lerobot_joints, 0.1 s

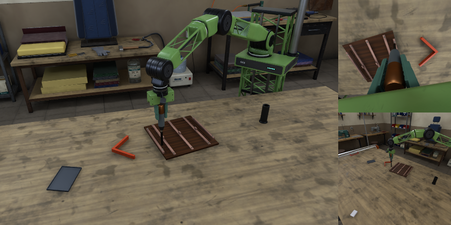R joints 1 66 43 1 70 117, 1160 -25 200, 0 1 -100, 88 -48 0, 30. Torso joints 700. Base. Camera 2019 680 874, -69 -53 -50, -60 80 -1
{"j1.pos": 1.4, "j2.pos": 66.3, "j3.pos": 43.5, "j4.pos": 0.7, "j5.pos": 69.9, "j6.pos": 117.2, "grip.pos": 29, "t1.pos": 700.0, "forward.pos": 0.0, "left.pos": 0.0, "turn_left.pos": 0.0}

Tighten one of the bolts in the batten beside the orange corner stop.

{"j1.pos": 1.4, "j2.pos": 66.5, "j3.pos": 43.1, "j4.pos": 0.7, "j5.pos": 70.1, "j6.pos": 117.2, "grip.pos": 19, "t1.pos": 700.0, "forward.pos": 0.0, "left.pos": 0.0, "turn_left.pos": 0.0}
